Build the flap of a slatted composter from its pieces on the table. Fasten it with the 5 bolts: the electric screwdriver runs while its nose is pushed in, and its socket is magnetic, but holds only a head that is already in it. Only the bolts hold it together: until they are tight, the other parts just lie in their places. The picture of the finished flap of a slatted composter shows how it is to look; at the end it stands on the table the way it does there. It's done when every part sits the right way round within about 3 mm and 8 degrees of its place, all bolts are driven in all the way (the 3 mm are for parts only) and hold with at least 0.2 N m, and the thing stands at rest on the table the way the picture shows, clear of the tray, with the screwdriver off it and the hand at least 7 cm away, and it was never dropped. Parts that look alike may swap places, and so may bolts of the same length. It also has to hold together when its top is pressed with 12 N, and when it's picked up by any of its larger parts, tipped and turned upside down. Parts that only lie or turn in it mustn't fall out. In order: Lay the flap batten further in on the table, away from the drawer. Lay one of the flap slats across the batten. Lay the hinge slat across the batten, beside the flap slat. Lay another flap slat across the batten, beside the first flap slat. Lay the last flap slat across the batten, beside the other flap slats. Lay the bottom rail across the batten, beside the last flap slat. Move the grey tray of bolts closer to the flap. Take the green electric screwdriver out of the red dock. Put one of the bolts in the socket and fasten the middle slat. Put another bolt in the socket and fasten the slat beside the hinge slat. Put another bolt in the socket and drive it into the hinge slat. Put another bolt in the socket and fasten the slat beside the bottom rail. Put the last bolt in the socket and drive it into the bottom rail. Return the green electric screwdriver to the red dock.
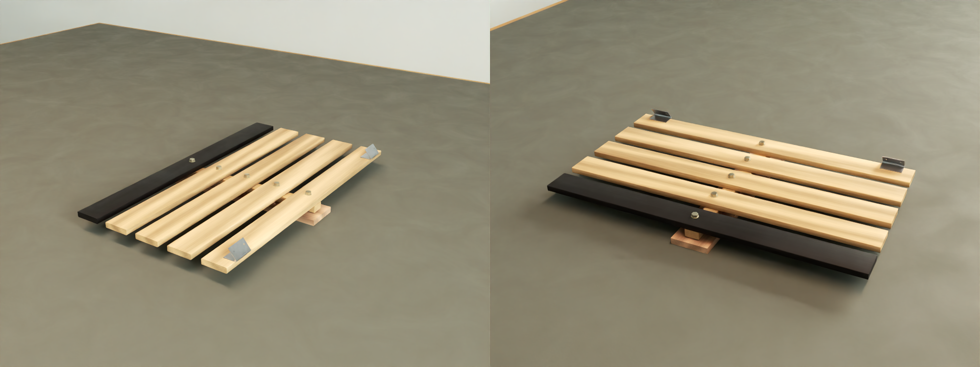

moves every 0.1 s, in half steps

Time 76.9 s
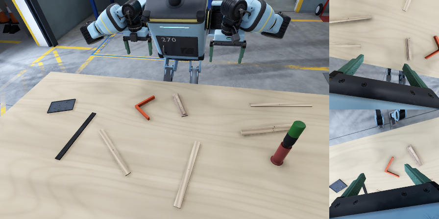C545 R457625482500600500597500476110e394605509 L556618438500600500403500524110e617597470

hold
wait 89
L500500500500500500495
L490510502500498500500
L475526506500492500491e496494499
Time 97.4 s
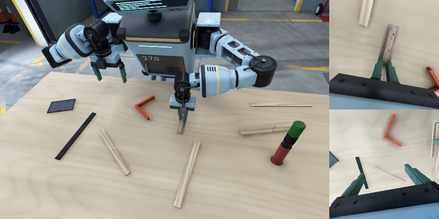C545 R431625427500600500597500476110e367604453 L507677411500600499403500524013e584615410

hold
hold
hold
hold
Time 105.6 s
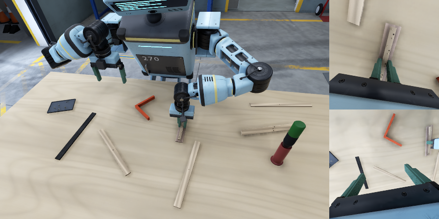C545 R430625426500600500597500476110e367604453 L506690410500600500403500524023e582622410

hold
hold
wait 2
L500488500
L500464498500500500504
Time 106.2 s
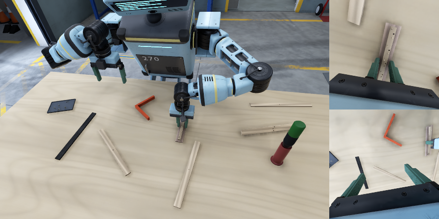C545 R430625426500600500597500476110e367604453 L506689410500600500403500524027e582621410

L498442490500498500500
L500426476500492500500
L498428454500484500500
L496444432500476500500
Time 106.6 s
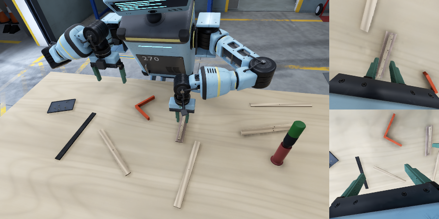C545 R430625426500600500597500476110e367604453 L506675404500600499402500518031e583615410

L496460417500472500504e486474492
L497466411500470500500
L497466411500468500500
L499466413500468500500
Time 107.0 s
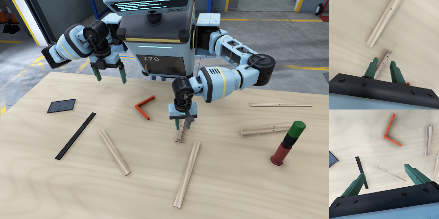C545 R430625426500600500597500476110e367604453 L506667386500600500400500496035e580611408

L499464411500470500504
L499466409500470500500e465480488
L499466411498470500500
L498466419498472500500
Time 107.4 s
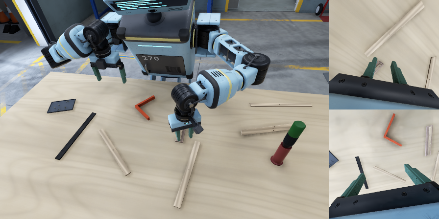C545 R430625426500600500597500476110e367604453 L506659367499600500404500473039e572607405

L499474435498478498503
L498480452498484498500
L499488472
L500494488500496500500
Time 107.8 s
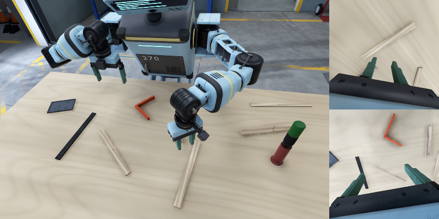C545 R430625426500600500597500476110e367604453 L505655356500600500408500462042e566605403

hold
hold
hold
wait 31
L500504498500502500500
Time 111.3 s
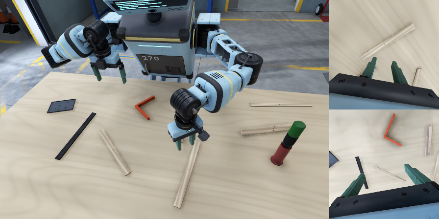C545 R430625426500600500597500476110e367604453 L505654356500600500408500461042e565605403

L498518488500514500500
L498536476500528500500
L496556464500542500500
L493568457498552500503
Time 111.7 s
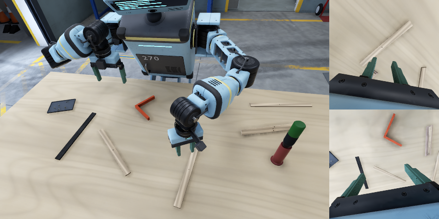C545 R430625426500600500597500476110e367604453 L505661351500600500402500479042e562609402

L492574453498556500500
L492574451500558500500e448530493
L494574454500556500495
L497570460498550500494
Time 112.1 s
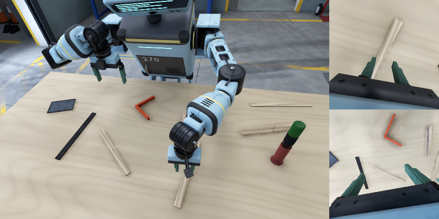C545 R430625426500600500597500476110e367605453 L503678341500600501402500521045e551616401

L497560472498534500500
L499556484498518500500
L499544492
L500532498500502500500
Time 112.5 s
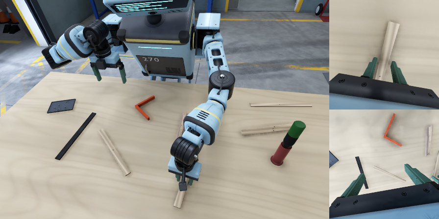C545 R430625426500600500597500476110e367605453 L503690337500600500407500537039e544623401

L498516500
hold
hold
L500500500500500500503
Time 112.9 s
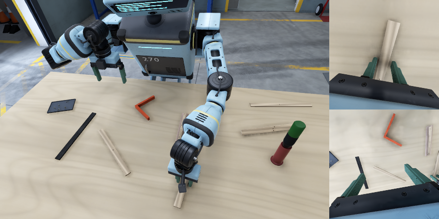C545 R430625426500600500597500476110e367605453 L503692337500600500407500538039e543624402

hold
hold
L500500500500500500496
hold
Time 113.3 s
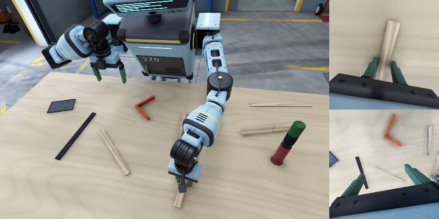C545 R430625426500600500597500476110e367605453 L503692337500600500407500538038e543624402

hold
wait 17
L500500500500500500462
hold
hold
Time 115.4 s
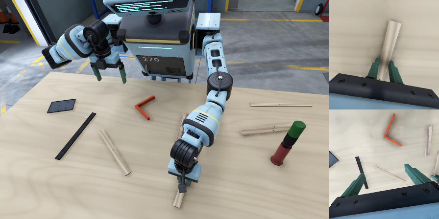C545 R430625426500600500597500476110e367605453 L503692337500600500407500538026e543624402

hold
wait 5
L500482500
L498458502
L488438510500488500500
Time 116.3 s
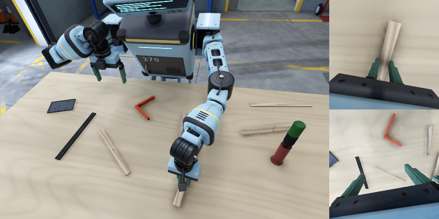C545 R430625426500600500597500476110e367605453 L503688337500600500407500538025e544622401

L471432521500472500500
L449450537500454500500
L431476548500440500500
L420494554502434500500e478492500
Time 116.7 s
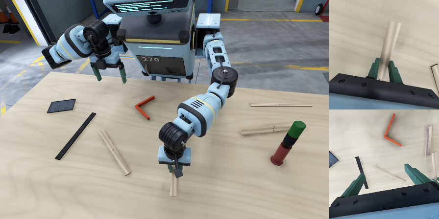C545 R430625426500600500597500476110e367605453 L493677344500600499400500507025e545618401

L418494557502432500500
L421492558500432500500
L421492560500432500500
L419496562500432502500
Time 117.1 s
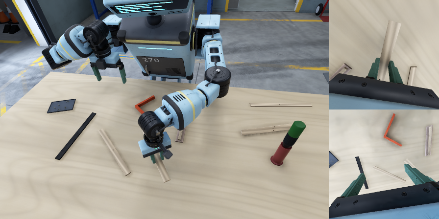C545 R430625426500600500597500476110e367605453 L475676357500600500409500458025e538617401

L419498560500432502500
L421498558500432500500e449496509
L423498558500432500500
L428496555500436500500
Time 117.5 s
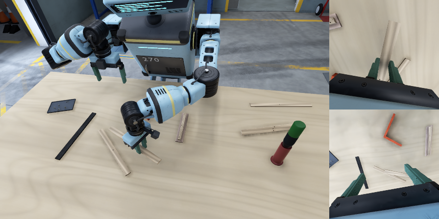C545 R430625426500600500597500476110e367605453 L458675370500600499441499419025e528616403

L436498552502442500500
L450498539500454500500
L466500526500468502500
L482500513500482502500
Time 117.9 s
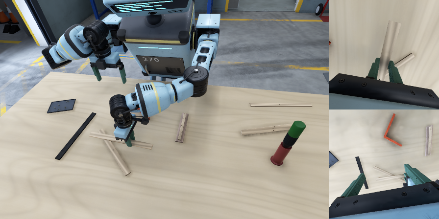C545 R430625426500600500597500476110e367605453 L447675379500600500473499404025e519617405

hold
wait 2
L500500500
hold
B499501500
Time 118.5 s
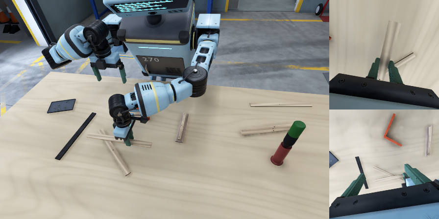C545 R430625426500600500597500476110e367605453 L446675379499600500475499403025e519617405

B497504500
B493509500
B488514500
B485518500
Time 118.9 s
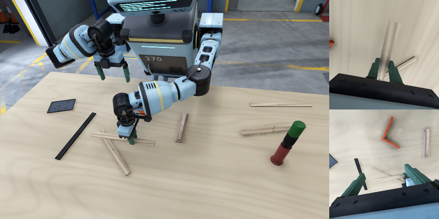C545 R435625429500600500597500476110e371605455 L451675381500600500475500403025e523617407

B482522500
B479526500
B475529500
B473532501
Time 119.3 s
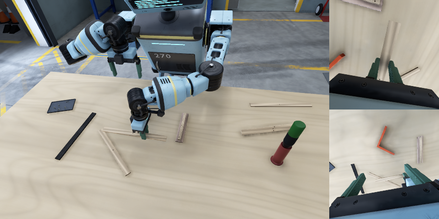C545 R449625435500600500597500476110e384605461 L465675388499600500475500403025e535617413

B472534501
B471536500
B469537500
B468538500
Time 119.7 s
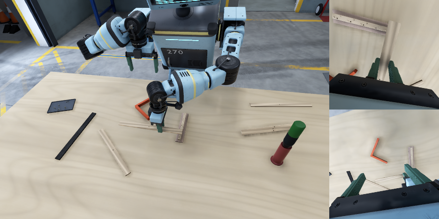C545 R468625444500600500597500476110e402605469 L483675396499600500476500403025e554617422

B469538500
B470537500
B470535501
B472534501
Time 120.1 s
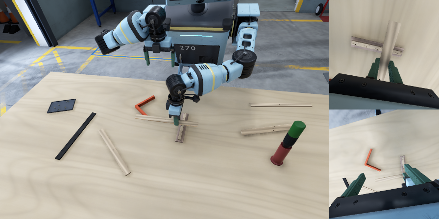C545 R486625453500600500597500476110e421605478 L502675405499600500476499403025e572617431

B474532500
B476529500
B479525500
B482521500
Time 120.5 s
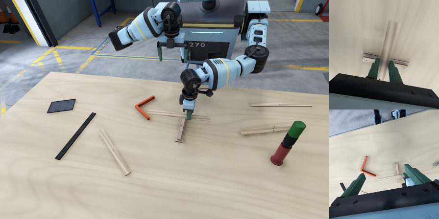C545 R501625460500600500597500476110e436605485 L516675412499600500476499403025e587617438

B485517500
B489513500
B493509500
hold
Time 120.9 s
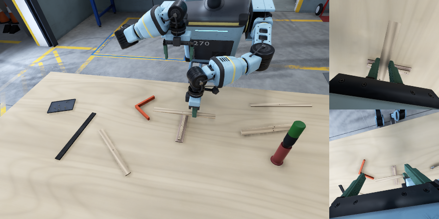C545 R507625463500600500597500476110e443605489 L522675415499600500476499403025e594617441

hold
hold
hold
hold
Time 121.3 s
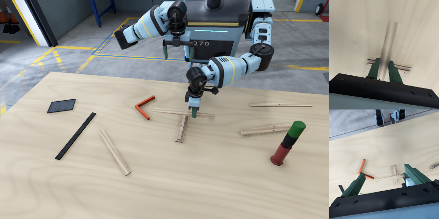C545 R506625462500600500597500476110e443605489 L522675415499600500476499403025e594617441

hold
hold
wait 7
L500502500
L500514500
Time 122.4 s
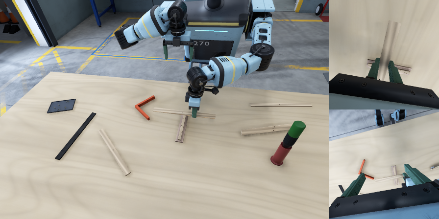C545 R506625462500600500597500476110e443605489 L522675415499600500476499403025e595618442

L500530500
L500538502
L501540504
L498534502
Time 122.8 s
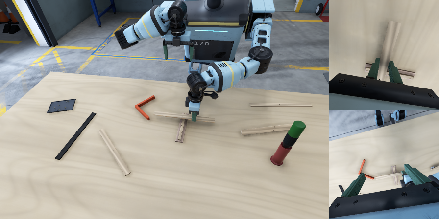C545 R506625462500600500597500476110e443605489 L522683416499600500476500403025e594622442

L498526500
L500512500
hold
hold
hold
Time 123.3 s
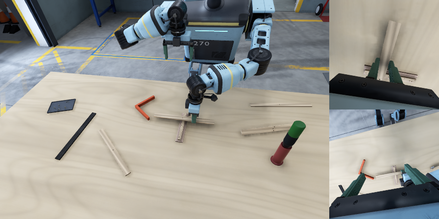C545 R506625462500600500597500476110e443605489 L522686416499600500476499403025e594624442

L500500500
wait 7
L502502500
L502506500
L502508500
L500508500
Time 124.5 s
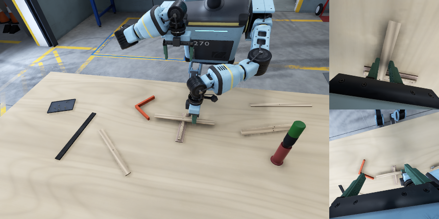C545 R506625462500600500597500476110e443605489 L522687415499600500476499403025e594624442

L500506500
L498506500
L500506500
L500508500
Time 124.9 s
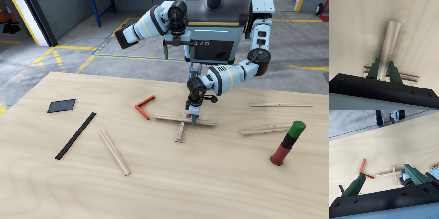C545 R506625462500600500597500476110e443605489 L522688416499600500476499403025e594625443

L500500500
hold
hold
hold
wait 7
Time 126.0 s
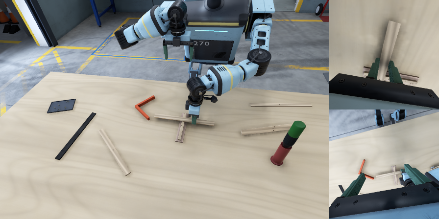C545 R506625462500600500597500476110e443605489 L522688416499600500476499403025e594625443

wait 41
L500500500500500500515
L500500500500500500510
hold
hold
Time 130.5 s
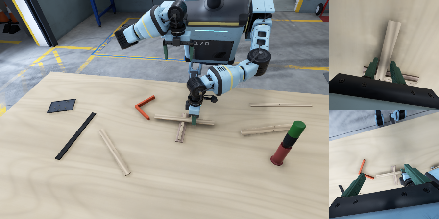C545 R506625462500600500597500476110e443605489 L522688415499600500476499403035e594625443

hold
hold
L500498500
L500490500
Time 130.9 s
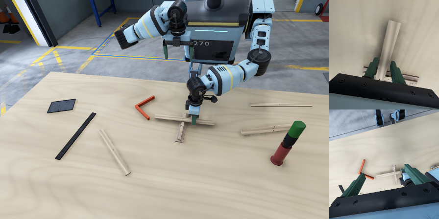C545 R506625462500600500597500476110e443605489 L522688416499600500476499403035e594625443

L502476500
L504454499
L510436498500502498500
L537436492500506500500
